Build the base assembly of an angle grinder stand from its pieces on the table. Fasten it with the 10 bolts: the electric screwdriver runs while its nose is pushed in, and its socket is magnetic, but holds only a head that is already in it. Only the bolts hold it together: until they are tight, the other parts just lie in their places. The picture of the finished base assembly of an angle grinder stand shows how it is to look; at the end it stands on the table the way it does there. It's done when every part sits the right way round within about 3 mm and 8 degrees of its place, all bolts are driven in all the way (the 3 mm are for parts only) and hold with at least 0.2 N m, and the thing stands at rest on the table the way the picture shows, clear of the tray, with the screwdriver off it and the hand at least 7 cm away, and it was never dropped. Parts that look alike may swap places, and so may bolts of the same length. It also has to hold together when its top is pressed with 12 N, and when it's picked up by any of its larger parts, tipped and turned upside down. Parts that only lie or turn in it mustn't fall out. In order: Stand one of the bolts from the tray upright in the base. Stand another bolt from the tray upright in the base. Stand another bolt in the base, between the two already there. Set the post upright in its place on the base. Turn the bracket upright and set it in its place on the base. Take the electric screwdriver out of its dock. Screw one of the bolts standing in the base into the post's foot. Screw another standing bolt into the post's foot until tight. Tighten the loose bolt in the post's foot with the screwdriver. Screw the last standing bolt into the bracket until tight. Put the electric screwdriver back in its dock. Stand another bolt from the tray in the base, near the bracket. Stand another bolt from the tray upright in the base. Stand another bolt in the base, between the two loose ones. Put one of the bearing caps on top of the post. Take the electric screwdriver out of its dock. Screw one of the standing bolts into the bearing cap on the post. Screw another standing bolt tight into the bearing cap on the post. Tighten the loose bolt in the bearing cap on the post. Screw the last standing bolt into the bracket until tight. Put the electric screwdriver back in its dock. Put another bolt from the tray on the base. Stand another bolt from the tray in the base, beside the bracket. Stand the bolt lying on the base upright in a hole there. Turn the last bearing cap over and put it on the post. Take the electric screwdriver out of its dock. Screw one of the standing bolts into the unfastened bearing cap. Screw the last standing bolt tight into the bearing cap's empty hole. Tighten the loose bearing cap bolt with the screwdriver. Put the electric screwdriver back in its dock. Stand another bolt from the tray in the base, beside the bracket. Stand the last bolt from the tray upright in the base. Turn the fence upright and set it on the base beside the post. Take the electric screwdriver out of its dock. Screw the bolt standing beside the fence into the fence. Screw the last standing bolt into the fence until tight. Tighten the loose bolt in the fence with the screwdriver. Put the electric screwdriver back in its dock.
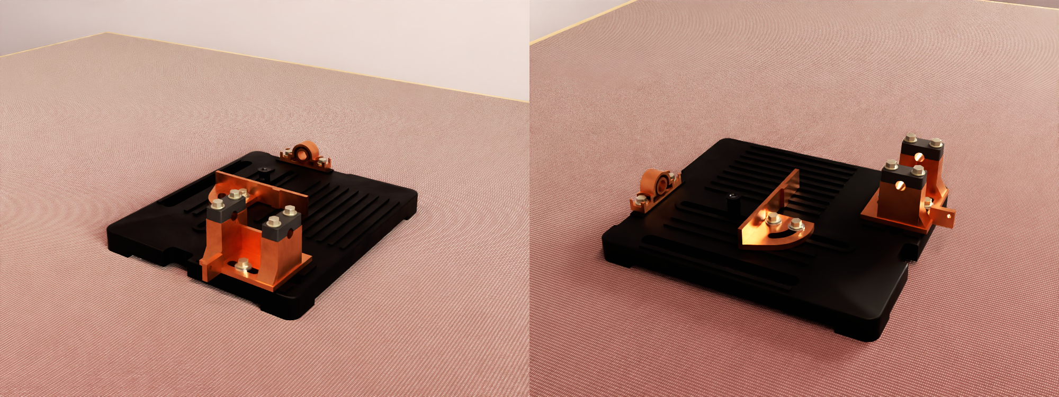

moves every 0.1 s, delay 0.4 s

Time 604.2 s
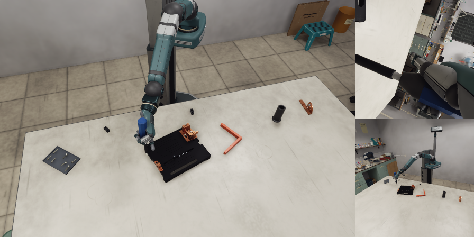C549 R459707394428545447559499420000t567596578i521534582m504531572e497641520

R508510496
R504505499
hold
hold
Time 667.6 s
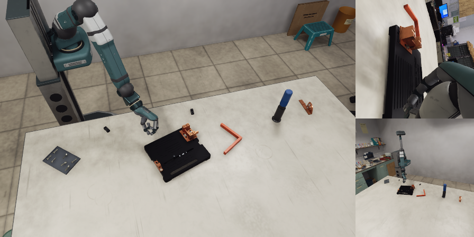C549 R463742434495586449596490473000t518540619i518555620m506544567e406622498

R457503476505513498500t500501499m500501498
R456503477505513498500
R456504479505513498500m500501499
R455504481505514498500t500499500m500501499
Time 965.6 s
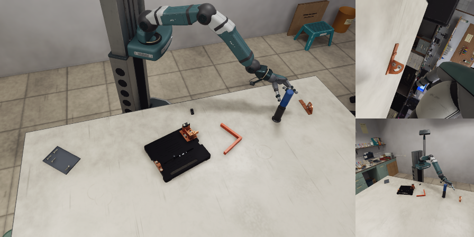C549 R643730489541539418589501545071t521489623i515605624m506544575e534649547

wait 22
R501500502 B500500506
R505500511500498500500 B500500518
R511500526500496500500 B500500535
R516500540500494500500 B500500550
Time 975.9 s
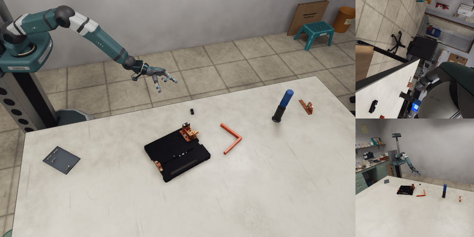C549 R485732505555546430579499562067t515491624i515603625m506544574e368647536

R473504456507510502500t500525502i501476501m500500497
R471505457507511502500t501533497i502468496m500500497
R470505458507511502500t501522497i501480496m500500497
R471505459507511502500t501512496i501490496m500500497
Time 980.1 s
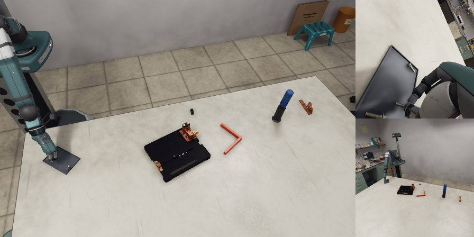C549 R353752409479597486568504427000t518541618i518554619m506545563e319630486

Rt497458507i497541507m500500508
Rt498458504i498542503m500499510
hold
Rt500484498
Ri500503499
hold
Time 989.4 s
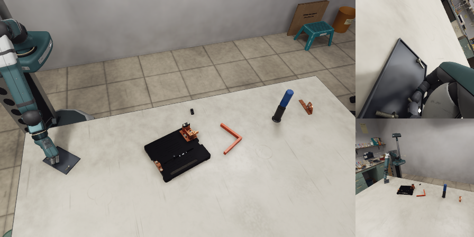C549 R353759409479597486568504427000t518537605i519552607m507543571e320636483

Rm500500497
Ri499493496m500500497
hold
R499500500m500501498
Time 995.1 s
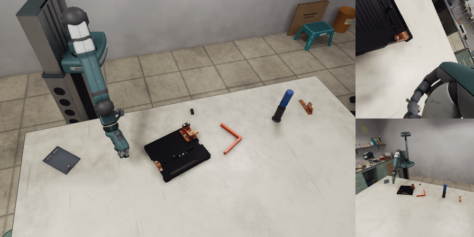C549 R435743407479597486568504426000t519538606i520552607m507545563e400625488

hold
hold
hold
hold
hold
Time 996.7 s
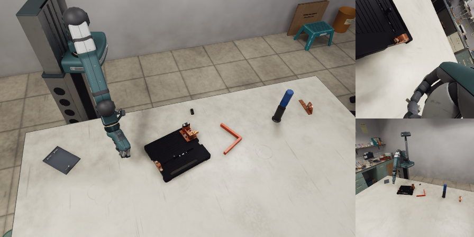C549 R438742407481597487567503426000t519538606i520552607m507545563e402626488

R549492504503504491500
R549494506503504491500
R548498507503504492500
R547505508503504492500
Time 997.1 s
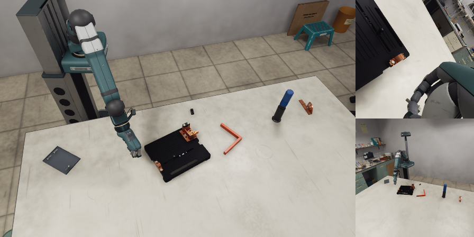C549 R455740407490599491563499422000t519538606i520552607m507545563e408629489

R547510509503504492500t499506498
R546514510503503492500i502491492
R546515510503503492500
R546516512504504492500
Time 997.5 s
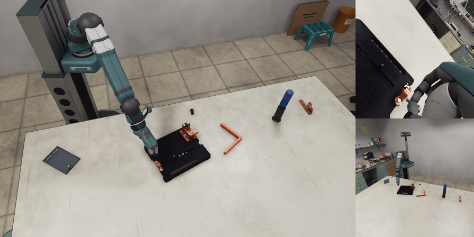C549 R477739409503600497557496418000t519538606i520552607m507545563e415634490

R545516513504503492500
R540514514504503493500
R534512513503502494500
R525508510502502496500
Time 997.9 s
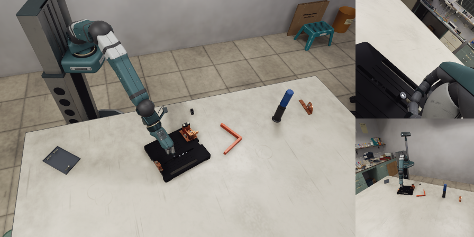C549 R494744413512599501553494416000t518537606i519552607m507545563e424645490

R516506507502501497500
R508503504
R503501502500500499500
hold
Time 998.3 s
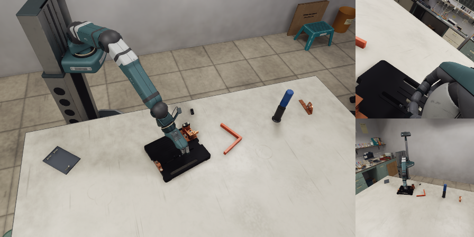C549 R510750418521598506550495413000t518537606i519552607m507545563e430654492

hold
hold
hold
hold
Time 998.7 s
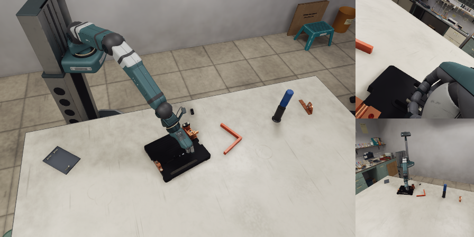C549 R513751419522597507549495413000t518537606i519552607m507545563e431655492

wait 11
Ri502490492
hold
R500500500500499501500
R500501499499498502500
R501503499499495504500
R502504500498492507500
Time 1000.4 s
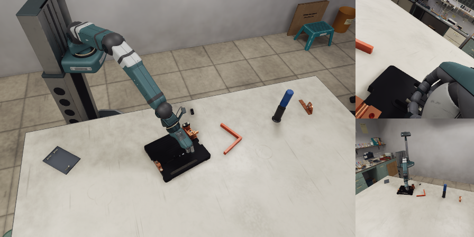C549 R513751419523597506549494413000t518537606i520552607m507545563e431655492

R503505500498491508500
R502503500499493506500t500506498
R501503500499496504500
hold
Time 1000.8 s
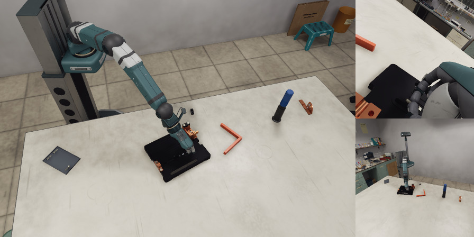C549 R513752419516598506555496416000t518537606i520552607m507545563e432657492

hold
R500499500500500500500
hold
hold
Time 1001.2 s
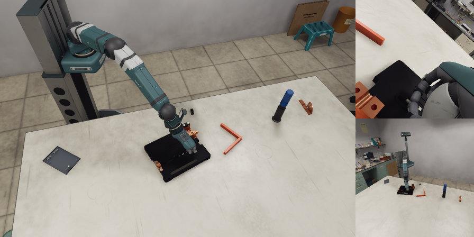C549 R513753419510599505561499421000t518537606i520552607m507545563e432660492

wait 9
Rt501506498
Ri502490491
hold
Ri502491492
Rt501511494i501495499
R500501500
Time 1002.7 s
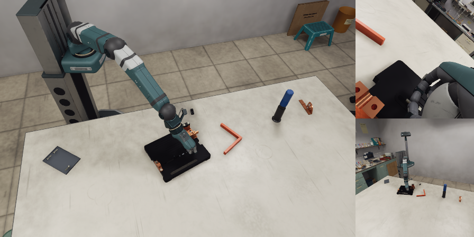C549 R513753419510599505561499421000t518537606i520551607m507545563e432660492

R500502500501502499500
R500503500i502493496
R500503500501502499500t501510495i502492496
hold
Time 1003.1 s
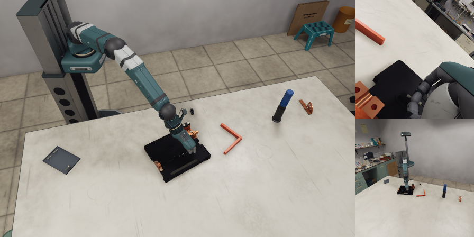C549 R513753419510599505561499421000t518539606i520549606m507545563e432660492

hold
hold
hold
hold
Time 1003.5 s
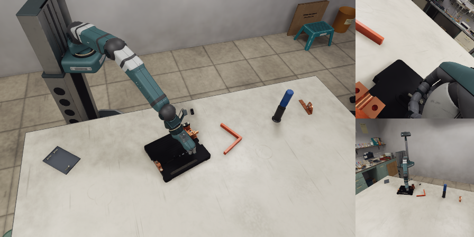C549 R514754419511599507559499419000t518540606i520549606m507545563e432661491

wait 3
Rt501506496i501497497m500500502
Rt500497500i499506500m500500504
Rt499492501i498512501m500498508
Rt500491502i498512502m500499509
Rt500494501i499510503
Ri499508502m499501504
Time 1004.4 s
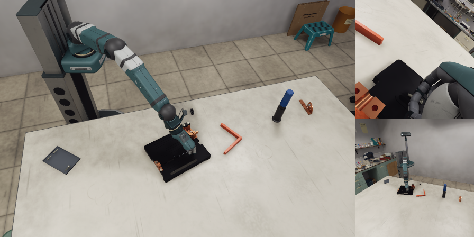C549 R514754419511599507559499419000t518539606i520552606m507545566e432661491

Rt500499499i499508503
Ri498508503m500500501
Ri498507503
hold
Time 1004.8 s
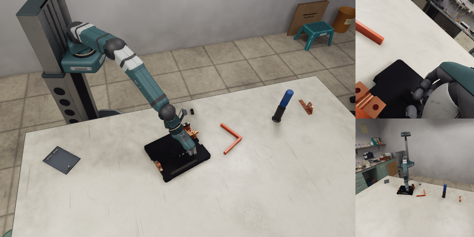C549 R513754419511599506559499419005t518532607i519559606m507544573e432661491

Ri499504503
Ri499503503
Ri499502503
hold
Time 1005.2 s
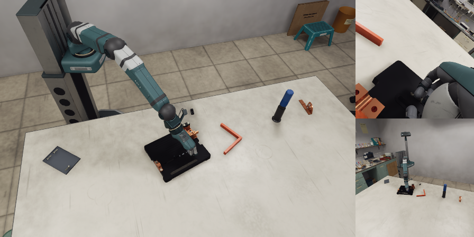C549 R514753419511599506559498419008t518531606i518565607m506544574e432660491

Ri499501502
R500503501
R499500501i499500502
R498495500
R497488498
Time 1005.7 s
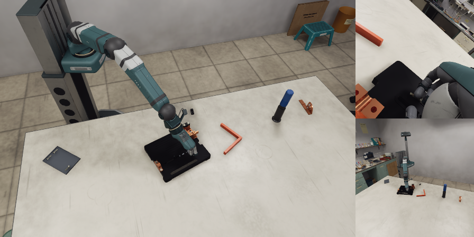C549 R514753419512599506559498419008t518531606i518565608m507544574e432660491

R497484497500501500500i500499500
R495485496i501498498
R496491497
hold
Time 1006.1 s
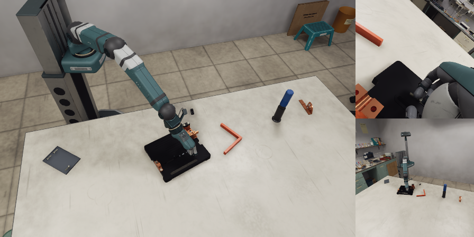C549 R513752419511599506559499419009t518531606i517565610m507544574e432658492

hold
hold
hold
hold
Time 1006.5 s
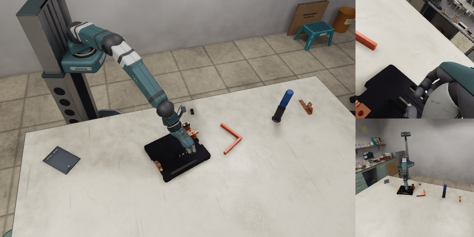C549 R512747418511599506558499418008t518531606i518563608m507544574e431655492

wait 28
R500498500
R500493500
R499487500
R499480500
R500478500
R500481500
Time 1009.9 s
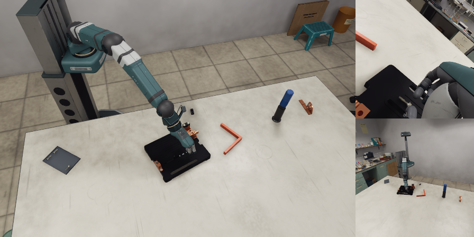C549 R512746418511599506558499418008t518531606i518563608m507544574e431655492

R500487501
hold
R500498500
hold
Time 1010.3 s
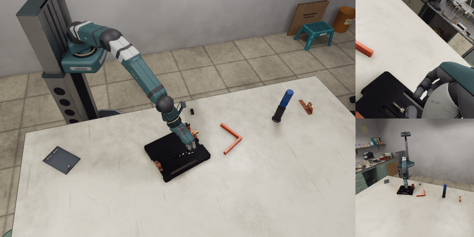C549 R511738418511599506558499418008t518531606i518563608m507544574e430650493

hold
hold
hold
hold
B495500500
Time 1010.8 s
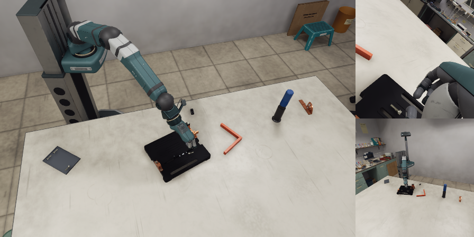C549 R511736418511599506558499418008t518531606i518563608m507544574e429649493

B487500500
B476500500
B466500500
B457500500
B449500500
B443500500
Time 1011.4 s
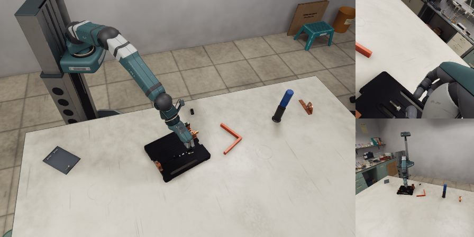C549 R507736418511599506558499418008t518531606i518563608m507544574e424649493

B436500500
B432500499
B429500499
B427500499
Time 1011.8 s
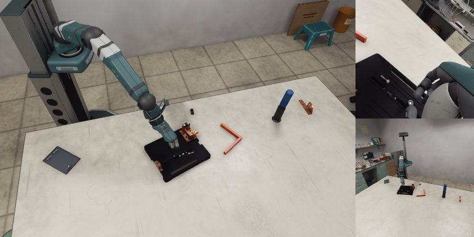C549 R487736418511599506558499418008t518531606i518563608m507544574e404649493

B426500500
B428500500
B431500500
B436500499
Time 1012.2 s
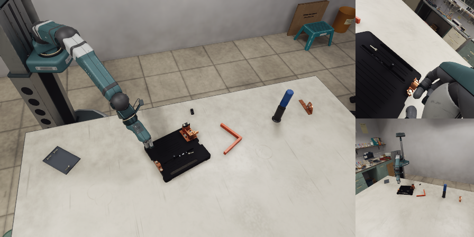C549 R458736418511599506558499418008t518531606i518563608m507544574e376649494

B441500499
B447500500
B455500500
B464500500
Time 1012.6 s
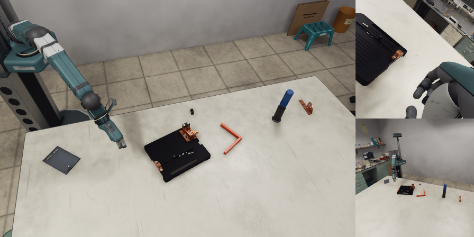C549 R429736419511599506558499418008t518531606i518563608m507544574e347649494

B474500500
B484500500
hold
hold
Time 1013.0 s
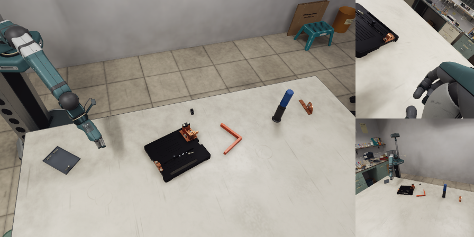C549 R409736419511599506557499418008t518531606i518563608m507544574e328649495

hold
hold
hold
hold
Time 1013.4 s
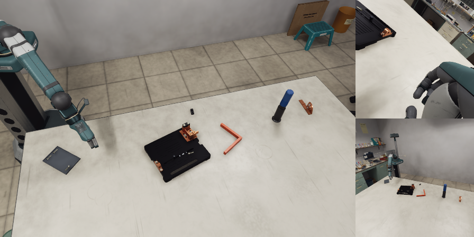C549 R406736419511599506558499418008t518531606i518563608m507544574e324649495

hold
hold
hold
hold
